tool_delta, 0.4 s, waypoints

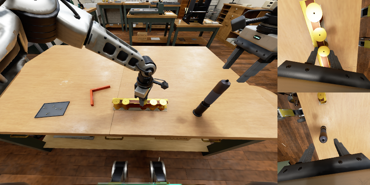R 331 189 266, 0 100 0, 0 0 100, 66. L 26 397 298, 0 100 0, -45 0 -89, 38. Base. Head 0 48. Camera 469, 0 74 67, 100 0 0

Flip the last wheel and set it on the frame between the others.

R500500500 L500500504500500500514 B500500500 E501500
